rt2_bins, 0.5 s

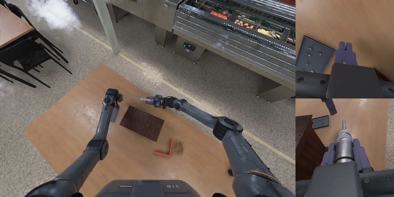R 521 2 150, 24 89 -38, 97 -26 0, 34. L 543 262 83, 12 3 -99, 8 -100 -2, 2. Base. Head 0 68. Camera 217 0 938, 38 0 -93, 0 -100 0

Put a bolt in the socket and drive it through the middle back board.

0 128 128 128 128 128 128 255 136 119 131 117 136 195 254 128 128 128 128 128
